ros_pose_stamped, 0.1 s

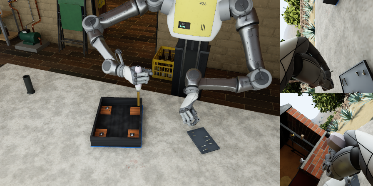R 559 -103 299, -33 94 4, 94 33 4, 0, tips 23 65 114, 22 44 69, 6 44 69, -11 40 64. L 606 117 84, 41 59 -70, -84 55 -3, 0, tips 19 -44 122, 20 -57 123, 7 -48 71, -11 -45 62. Base. Camera 1455 127 863, -77 -25 -59, -32 95 0
right_pose: {position: {x: 0.5590, y: -0.1027, z: 0.2992}, orientation: {x: -0.388, y: -0.572, z: -0.428, w: 0.582}}
right_gripper: {position: 0.0000}
right_thumb: {thumb_x: 0.0228, thumb_y: 0.0655, thumb_z: 0.1141}
right_index: {index_x: 0.0220, index_y: 0.0444, index_z: 0.0693}
right_middle: {middle_x: 0.0058, middle_y: 0.0435, middle_z: 0.0692}
right_ring: {ring_x: -0.0109, ring_y: 0.0399, ring_z: 0.0641}
left_pose: {position: {x: 0.6060, y: 0.1174, z: 0.0835}, orientation: {x: -0.444, y: 0.807, z: 0.173, w: 0.349}}
left_gripper: {position: 0.0000}
left_thumb: {thumb_x: 0.0187, thumb_y: -0.0445, thumb_z: 0.1219}
left_index: {index_x: 0.0197, index_y: -0.0565, index_z: 0.1227}
left_middle: {middle_x: 0.0073, middle_y: -0.0480, middle_z: 0.0706}
left_ring: {ring_x: -0.0109, ring_y: -0.0453, ring_z: 0.0621}
base: {forward: 0.0000, left: 0.0000, turn_left: 0.000}

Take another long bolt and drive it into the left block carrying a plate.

right_pose: {position: {x: 0.5585, y: -0.0516, z: 0.3100}, orientation: {x: -0.367, y: -0.589, z: -0.403, w: 0.597}}
right_thumb: {thumb_x: 0.0238, thumb_y: 0.0690, thumb_z: 0.1120}
right_index: {index_x: 0.0223, index_y: 0.0506, index_z: 0.0624}
right_middle: {middle_x: 0.0057, middle_y: 0.0477, middle_z: 0.0643}
right_ring: {ring_x: -0.0116, ring_y: 0.0469, ring_z: 0.0572}
left_pose: {position: {x: 0.6038, y: 0.1076, z: 0.0867}, orientation: {x: -0.346, y: 0.818, z: 0.155, w: 0.433}}
left_gripper: {position: 0.0006}
left_thumb: {thumb_x: 0.0187, thumb_y: -0.0479, thumb_z: 0.1203}
left_index: {index_x: 0.0206, index_y: -0.0532, index_z: 0.1217}
left_middle: {middle_x: 0.0072, middle_y: -0.0481, middle_z: 0.0701}
left_ring: {ring_x: -0.0109, ring_y: -0.0458, ring_z: 0.0624}
base: {forward: 0.0001, left: 0.0001, turn_left: 0.000}
